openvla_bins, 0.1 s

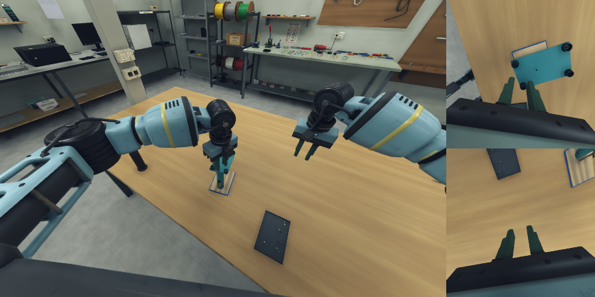R 280 21 526, -1 72 69, -85 -37 37, 26. L -8 61 551, 0 72 69, 76 -45 47, 26. Base. Camera 600, 0 -72 -69

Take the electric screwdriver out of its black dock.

128 128 128 128 128 128 61 115 122 127 128 123 123 110 128 128 128
